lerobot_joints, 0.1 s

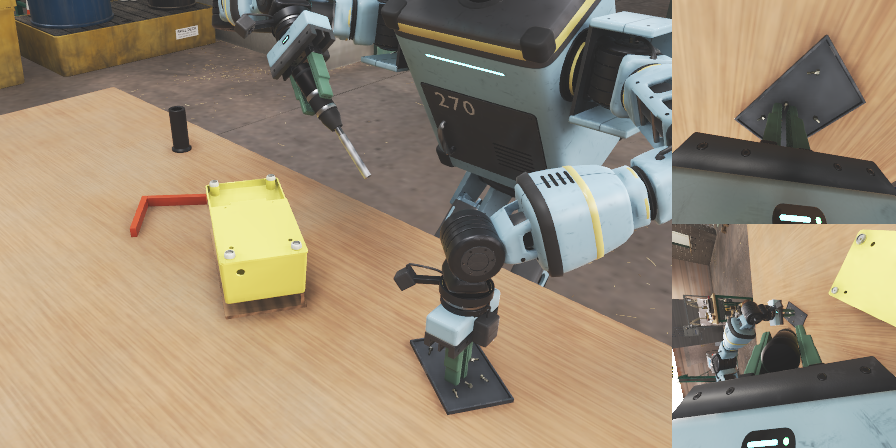R joints 129 43 -77 115 -86 51 -105, 513 -28 317, 34 74 -58, 18 -66 -73, 33. L joints 125 46 -112 90 -87 71 -43, 558 299 15, 0 0 -100, -100 -8 0, 8. Torso joints 346. Base. Camera 1160 668 656, -61 -61 -51, -71 70 0
{"right_j1.pos": 128.6, "right_j2.pos": 43.2, "right_j3.pos": -76.7, "right_j4.pos": 115.0, "right_j5.pos": -86.0, "right_j6.pos": 50.6, "right_j7.pos": -104.9, "right_grip.pos": 30, "left_j1.pos": 124.9, "left_j2.pos": 46.3, "left_j3.pos": -111.6, "left_j4.pos": 90.0, "left_j5.pos": -87.4, "left_j6.pos": 70.9, "left_j7.pos": -42.8, "left_grip.pos": 8, "t1.pos": 346.3, "forward.pos": 0.0, "left.pos": 0.0, "turn_left.pos": 0.0}

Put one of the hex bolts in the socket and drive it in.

{"right_j1.pos": 128.6, "right_j2.pos": 43.2, "right_j3.pos": -76.6, "right_j4.pos": 115.0, "right_j5.pos": -86.0, "right_j6.pos": 50.5, "right_j7.pos": -104.8, "right_grip.pos": 0, "left_j1.pos": 124.8, "left_j2.pos": 46.5, "left_j3.pos": -111.7, "left_j4.pos": 89.9, "left_j5.pos": -87.5, "left_j6.pos": 70.8, "left_j7.pos": -43.0, "left_grip.pos": 5, "t1.pos": 346.3, "forward.pos": 0.0, "left.pos": -0.3, "turn_left.pos": 0.0}
